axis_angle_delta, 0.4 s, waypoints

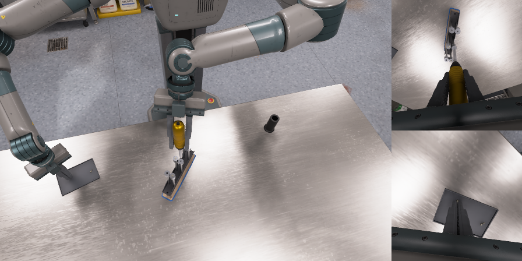R 501 -599 16, 0 1 -100, -49 87 1, 2. L 612 -168 297, 39 -14 -91, 34 94 0, 33. Camera 922 -217 922, -48 15 -87, 25 97 3

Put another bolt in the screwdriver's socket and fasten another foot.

right position: 0.0 0.0 0.0; rotation: -0.85 -0.09 -0.52 0.1; gripper: 0.0
left position: 0.3 -0.1 -1.1; gripper: 0.0
